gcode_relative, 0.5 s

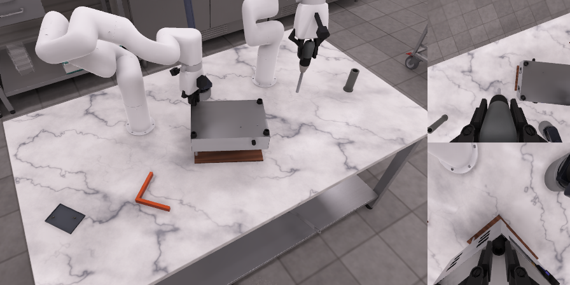R 208 -135 193, 0 0 -100, -38 93 0, 20. L 429 188 427, 27 -10 -96, -36 -93 -1, 36. Camera 1110 -552 1049, -58 33 -75, 49 87 0

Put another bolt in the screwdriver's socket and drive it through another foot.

T1 G91 G1 X0.1 Y0.1 Z0.3 A0.0 B0.1 C14.6 S0.0
T2 G91 G1 X0.0 Y0.0 Z0.0 A0.0 B0.0 C0.0 S26.2
